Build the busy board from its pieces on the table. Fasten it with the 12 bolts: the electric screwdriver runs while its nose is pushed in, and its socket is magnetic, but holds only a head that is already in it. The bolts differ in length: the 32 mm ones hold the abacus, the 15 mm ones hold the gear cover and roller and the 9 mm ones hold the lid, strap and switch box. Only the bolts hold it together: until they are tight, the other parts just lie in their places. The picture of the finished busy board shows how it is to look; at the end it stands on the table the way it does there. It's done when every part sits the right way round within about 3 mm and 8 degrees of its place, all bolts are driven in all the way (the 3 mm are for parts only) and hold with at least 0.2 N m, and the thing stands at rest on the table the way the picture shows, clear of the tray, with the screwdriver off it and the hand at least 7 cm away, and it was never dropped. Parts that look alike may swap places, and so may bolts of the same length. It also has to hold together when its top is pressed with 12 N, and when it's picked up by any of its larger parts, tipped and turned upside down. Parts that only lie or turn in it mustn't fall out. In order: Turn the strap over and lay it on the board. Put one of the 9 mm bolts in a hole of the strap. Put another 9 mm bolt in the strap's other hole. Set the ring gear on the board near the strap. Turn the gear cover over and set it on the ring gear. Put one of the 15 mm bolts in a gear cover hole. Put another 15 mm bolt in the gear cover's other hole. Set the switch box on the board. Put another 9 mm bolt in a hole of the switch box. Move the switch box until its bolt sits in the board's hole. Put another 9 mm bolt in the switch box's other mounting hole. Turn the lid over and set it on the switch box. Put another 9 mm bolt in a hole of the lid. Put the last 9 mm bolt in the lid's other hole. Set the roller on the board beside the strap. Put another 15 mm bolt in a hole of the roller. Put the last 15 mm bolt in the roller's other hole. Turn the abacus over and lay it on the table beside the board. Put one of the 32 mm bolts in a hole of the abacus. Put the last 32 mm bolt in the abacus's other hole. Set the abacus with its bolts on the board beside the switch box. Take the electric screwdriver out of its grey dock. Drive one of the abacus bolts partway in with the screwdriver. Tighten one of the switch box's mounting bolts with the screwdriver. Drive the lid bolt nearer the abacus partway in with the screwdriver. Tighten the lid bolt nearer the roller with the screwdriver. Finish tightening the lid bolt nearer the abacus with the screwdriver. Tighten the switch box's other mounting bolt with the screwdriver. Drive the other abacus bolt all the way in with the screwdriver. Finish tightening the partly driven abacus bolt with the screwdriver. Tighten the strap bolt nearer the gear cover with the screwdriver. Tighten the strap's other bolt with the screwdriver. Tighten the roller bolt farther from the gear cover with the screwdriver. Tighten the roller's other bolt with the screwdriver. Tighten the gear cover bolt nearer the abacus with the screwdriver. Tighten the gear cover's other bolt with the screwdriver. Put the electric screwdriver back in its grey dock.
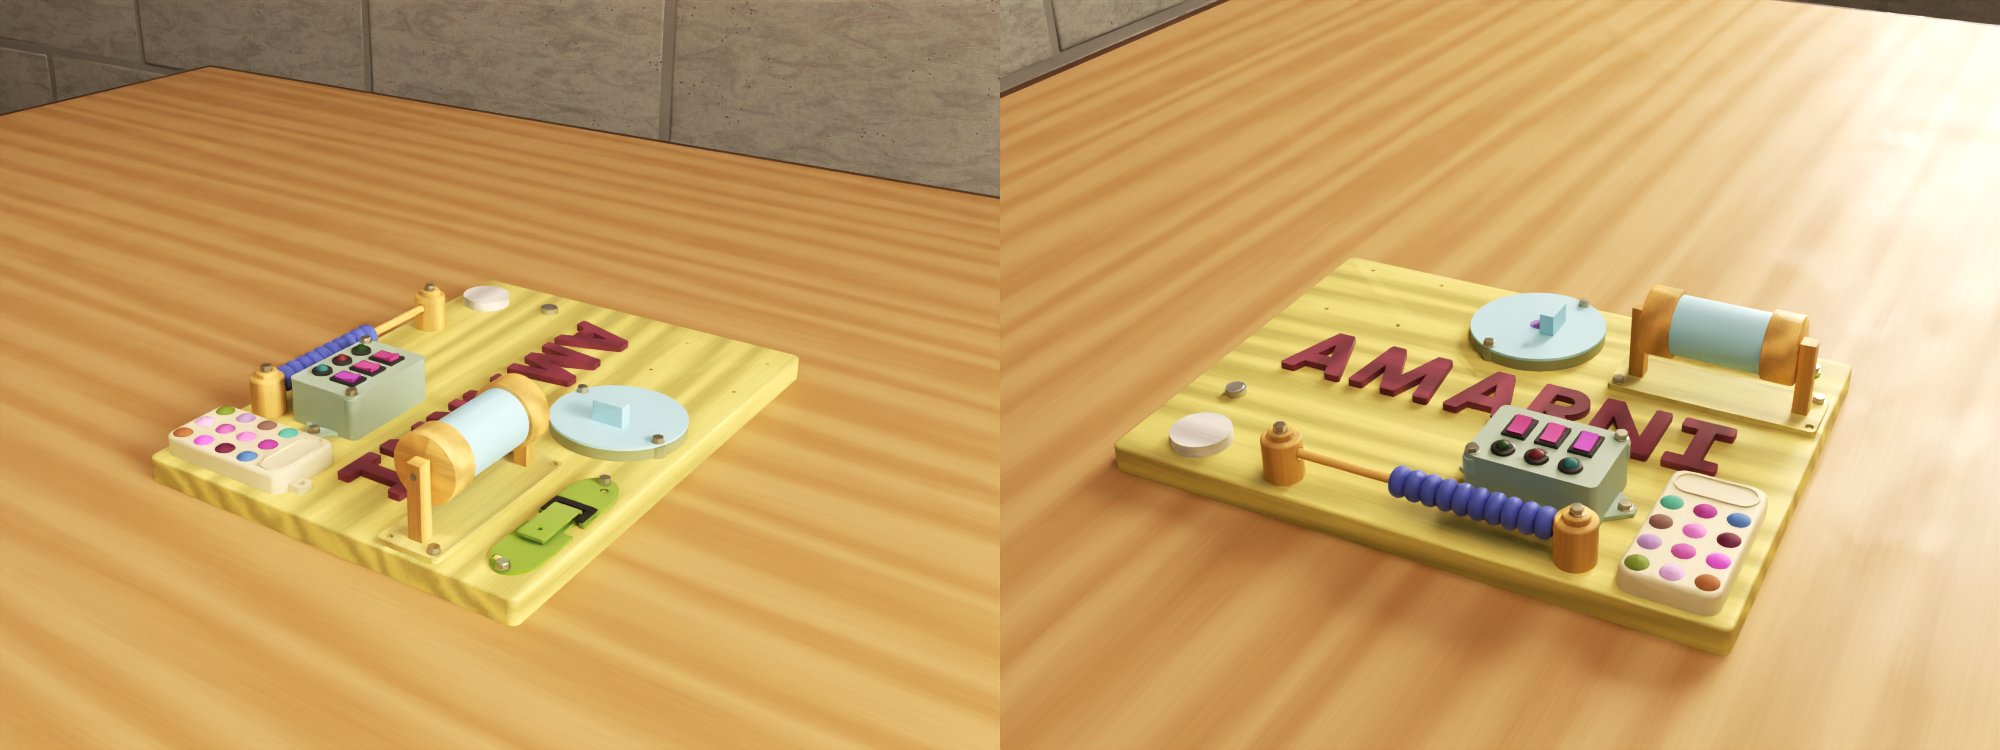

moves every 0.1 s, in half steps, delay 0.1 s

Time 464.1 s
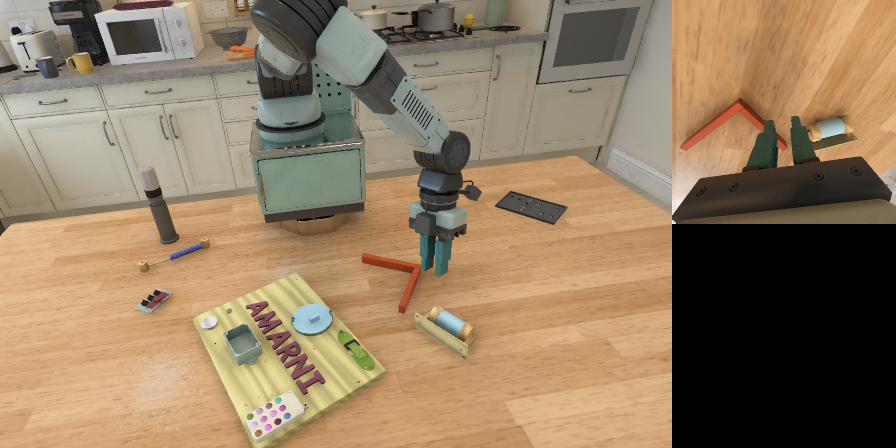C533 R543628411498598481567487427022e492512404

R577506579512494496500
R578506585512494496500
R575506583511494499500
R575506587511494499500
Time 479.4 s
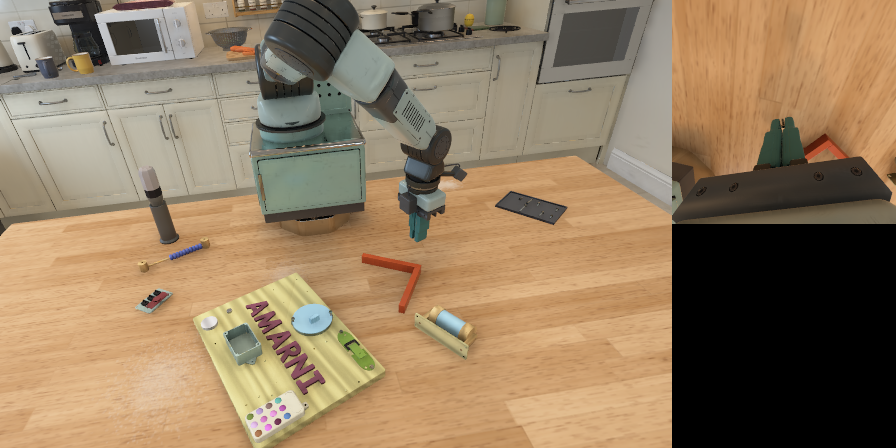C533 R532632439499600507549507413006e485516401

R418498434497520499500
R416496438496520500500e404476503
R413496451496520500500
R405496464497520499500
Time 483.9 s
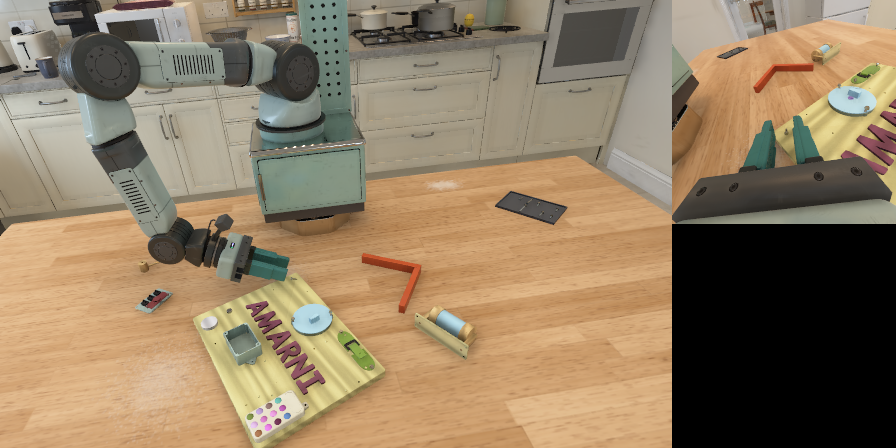C533 R465631418593538499500500400024e402528425

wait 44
R500500500500500500493
R503504501
R507510501502502499490
R509514500
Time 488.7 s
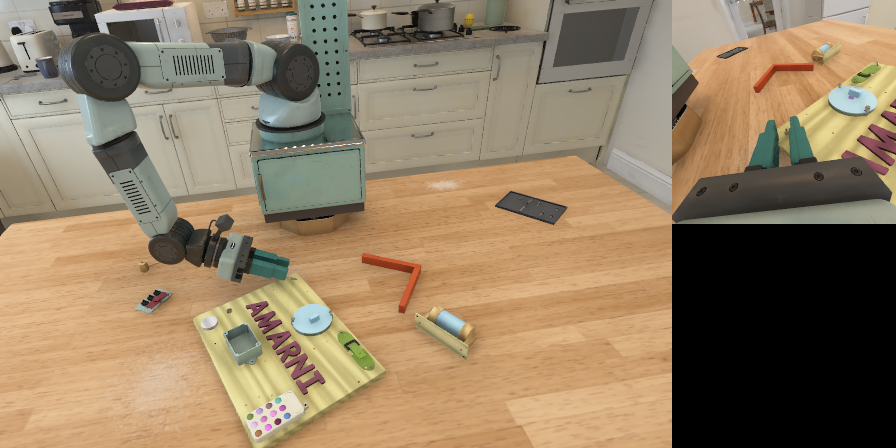C533 R466632418593537499499500400014e402529425

R512516501
R512514501
R512510501
R506506499
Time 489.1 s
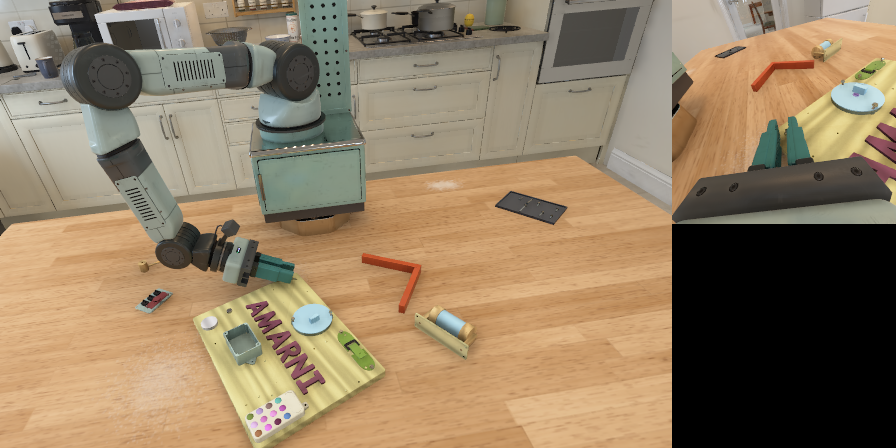C533 R468635418593537499499501400014e402532424

hold
hold
R500502500501500502486
hold
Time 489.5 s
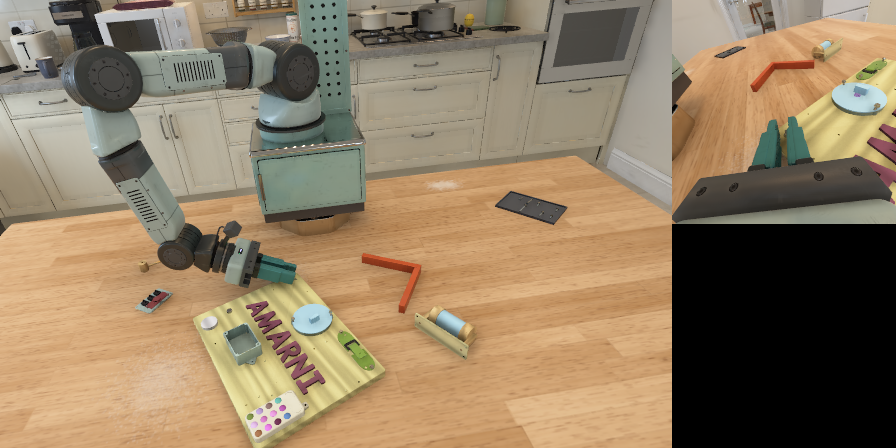C533 R469635418593537499499501400010e402532424

hold
hold
hold
hold
hold
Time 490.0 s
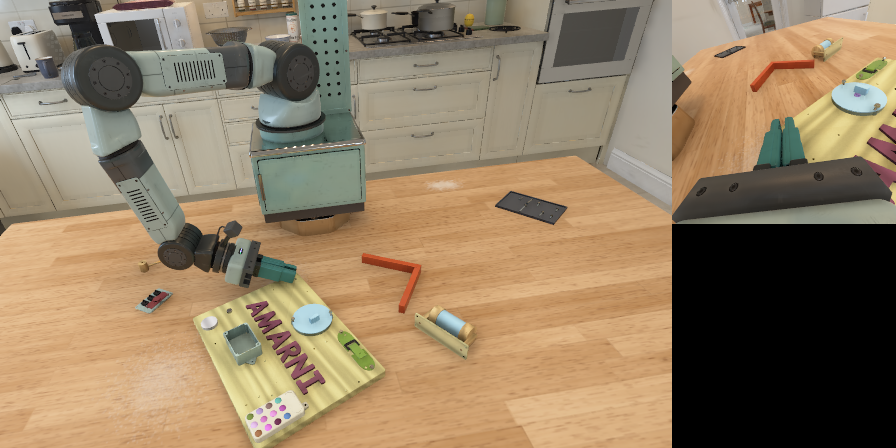C533 R469635418593537499499501400006e402532424

hold
hold
hold
hold
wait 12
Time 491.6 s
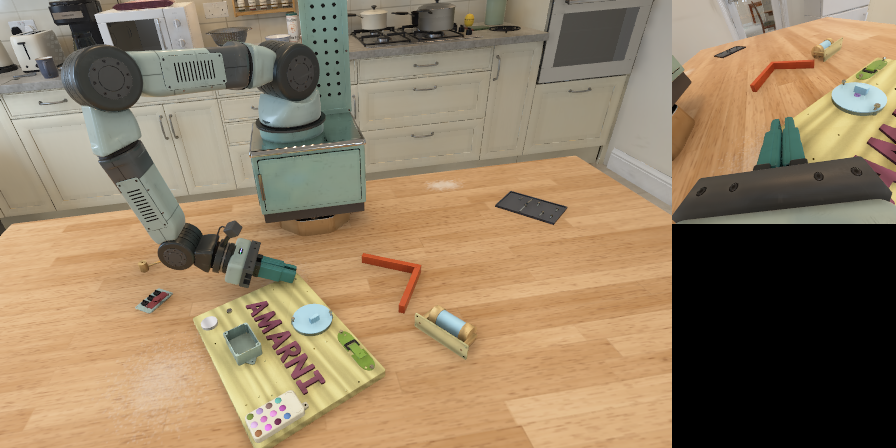C533 R469635418593537499499501400006e402532424

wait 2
R499492498501500502500
R497480495503500505500
R496474479509504513500
R494476463518508522500
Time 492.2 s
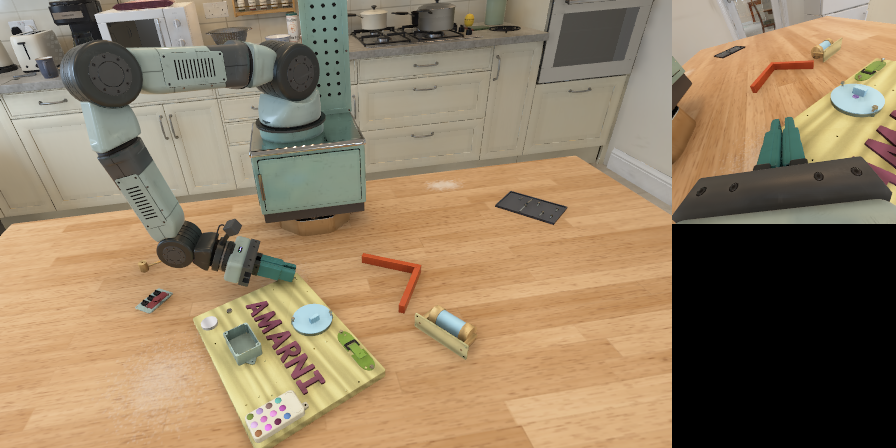C533 R468632417592540499498502400006e404526423

R492482446526512532500
R487490437529514539500
R487494432529518543500
R485494433528522544500
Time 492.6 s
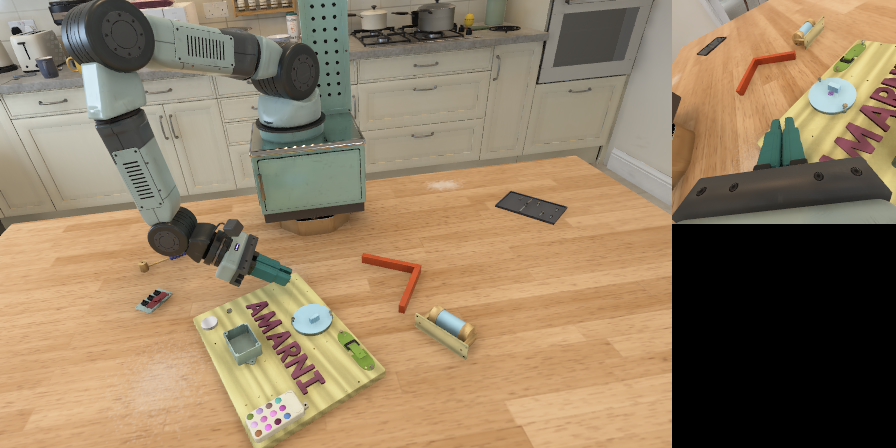C533 R466629406580560501487519403006e420511416

R486492435528524544500
R486492435526526545500
R486492435523526544500
R487490432521528545500
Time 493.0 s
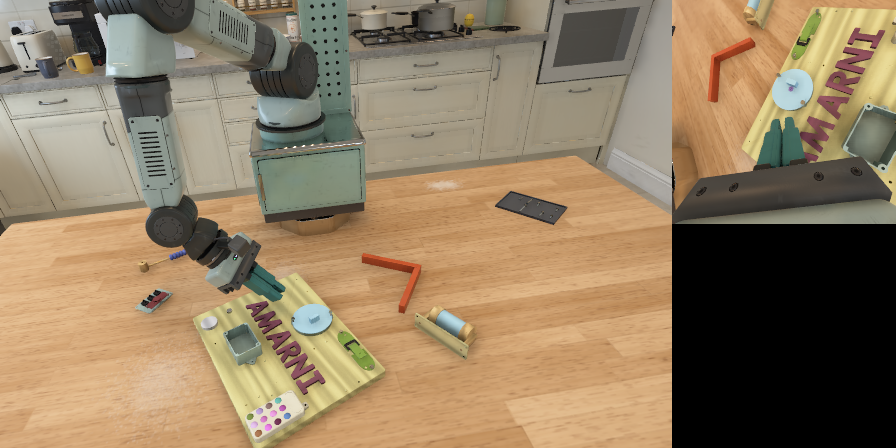C533 R464627392557582503463529412006e442500411

R485490433520530546500
R485492433517532545500
R483494432513532547500
R484496434511532546500
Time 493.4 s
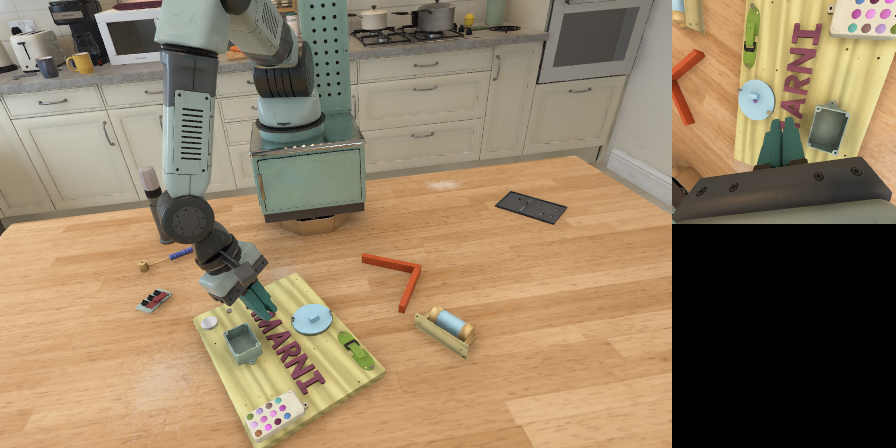C533 R460626378530595505436524427006e467498408

R485494440507530544500
R486494447504528538500
R488498459504522529500
R492500475504514521500
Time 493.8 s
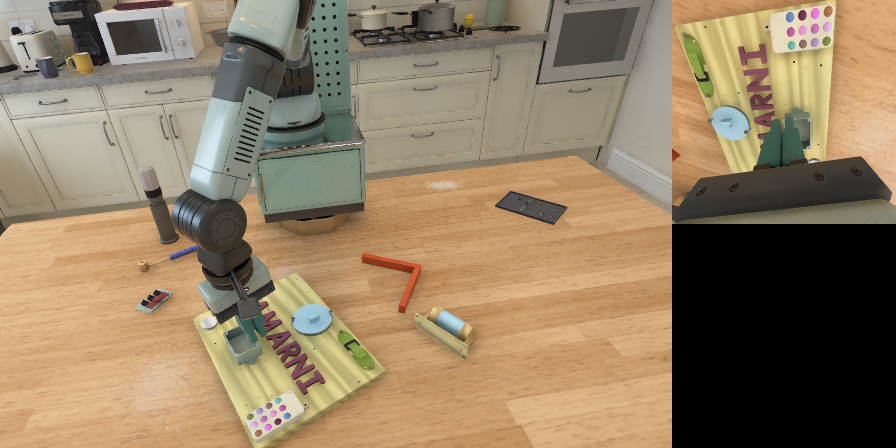C533 R457624366502600507418506443006e487505406

R494502488501508511500
hold
hold
hold
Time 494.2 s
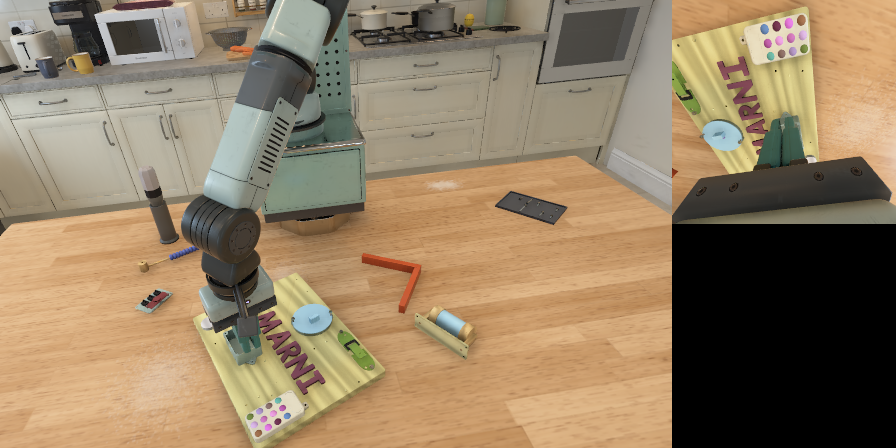C533 R456624364496600508415501447006e490507406

R500500500
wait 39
R500504500
R500510500
R499512498
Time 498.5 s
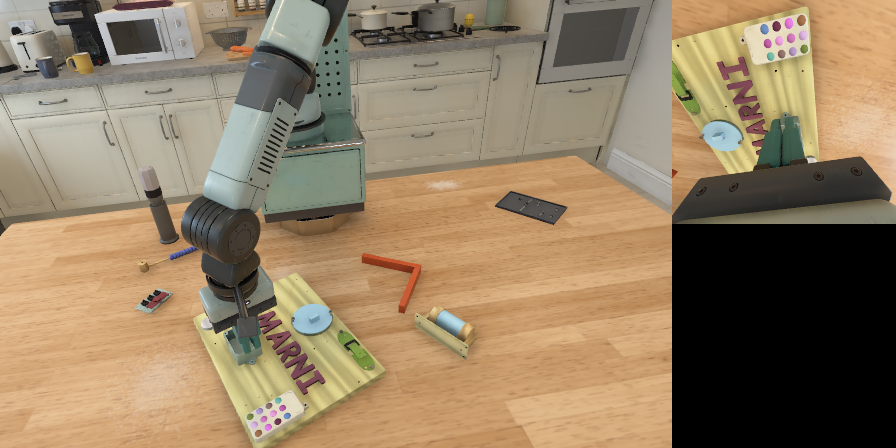C533 R456625364496600508415501447006e490507406

R501510497
R501510497
R502512499
R500512500
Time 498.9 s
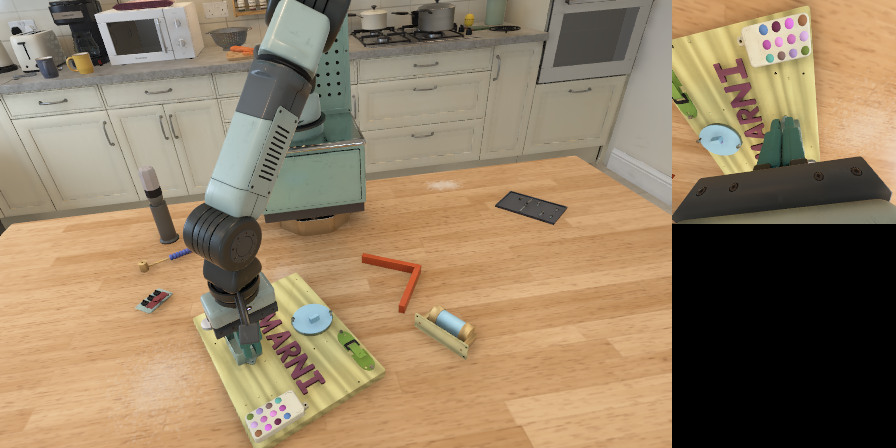C533 R457628363496600508415501447006e490509405

R498512501
R498512501
R498510501
R500510500
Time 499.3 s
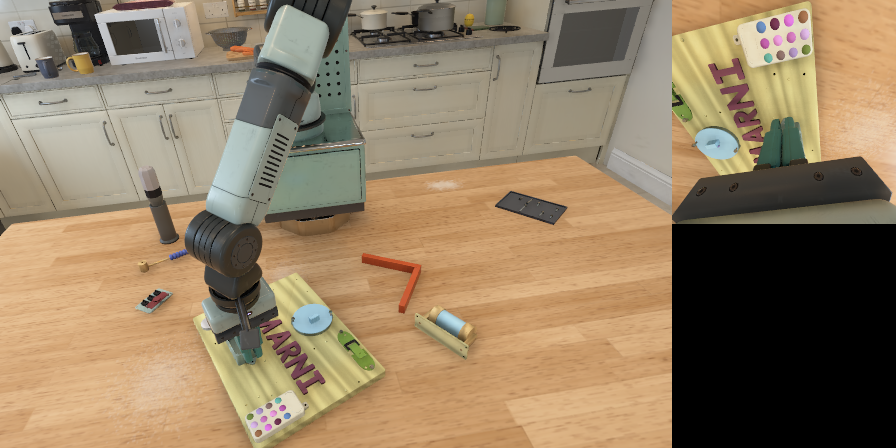C533 R456630363496600508415501447006e489511404

R500512500
R500512500
R499510498
R499510498
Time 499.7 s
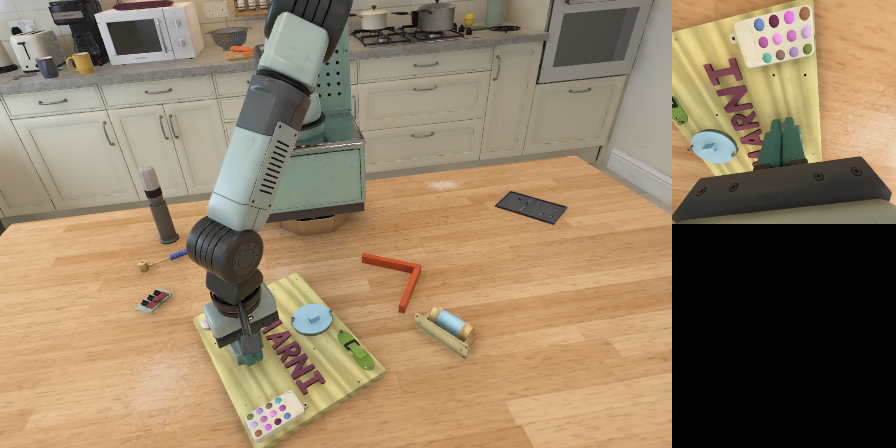C533 R456632363496600508415501447006e489512403

R499510498
R500512500
R503512501
R501510502
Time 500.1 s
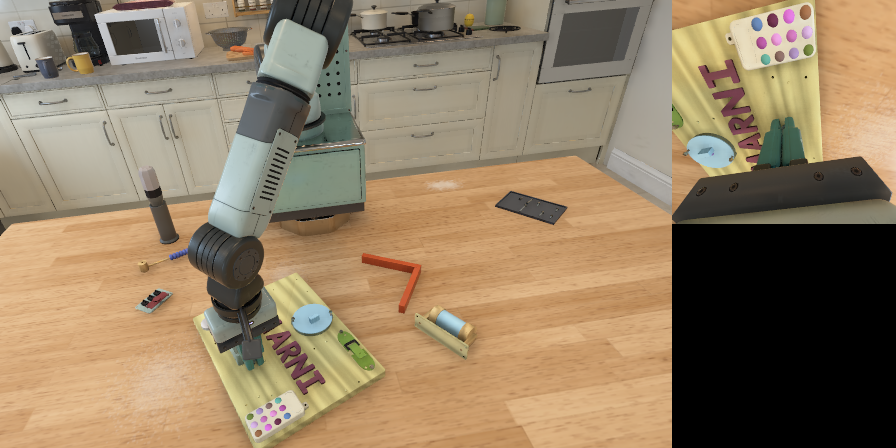C533 R456635363496600508415501447006e489514403

R500508500
R498506501
hold
R501502502
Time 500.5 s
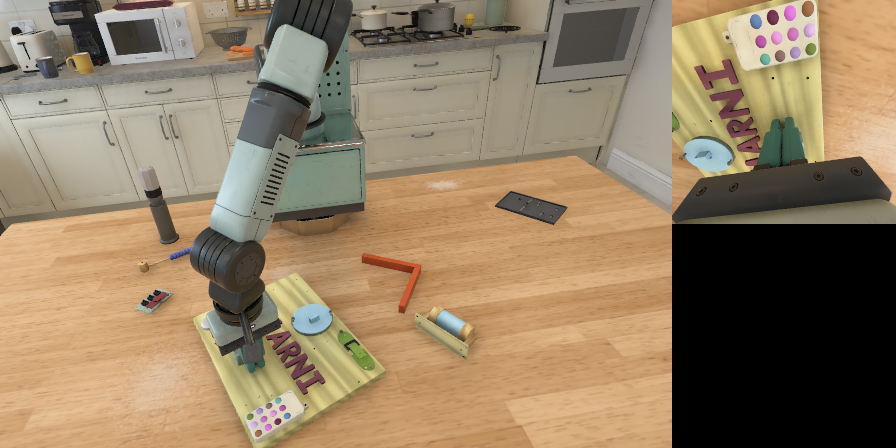C533 R456636363496600508415501447006e488515402

R501504502
R500506500
R500500500
hold
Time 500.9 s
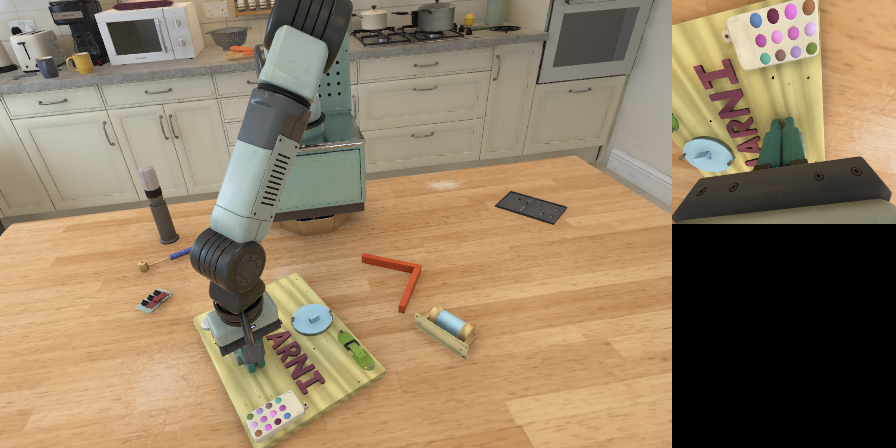C533 R456636364496600508415501447006e489515402

hold
hold
hold
hold
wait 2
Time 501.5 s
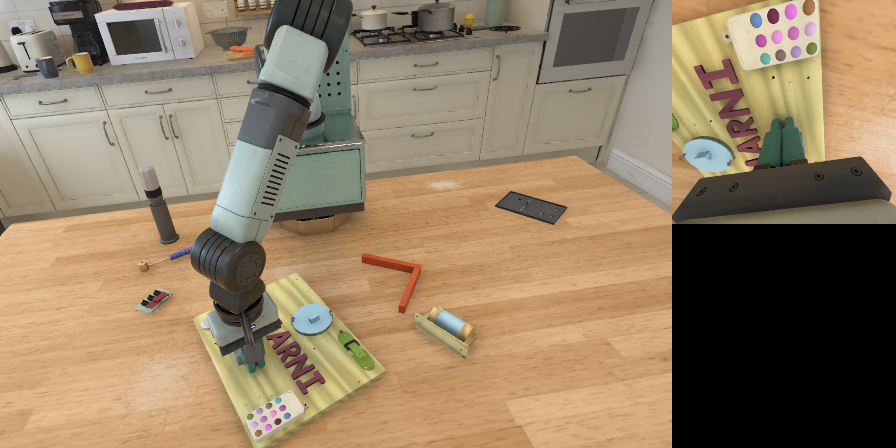C533 R456636364496600508415501447006e489515402

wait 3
R501502502
R499502503
R499504503
hold
R498504501
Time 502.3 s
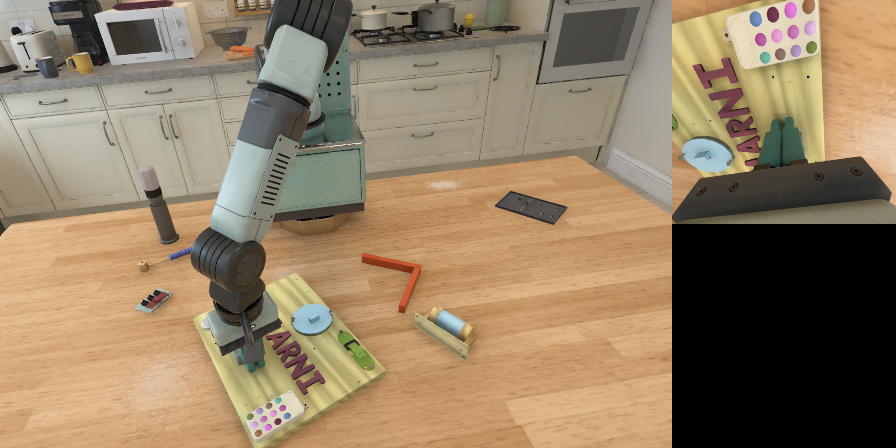C533 R456636364496600508415501447006e488515402

hold
R499504498
hold
hold
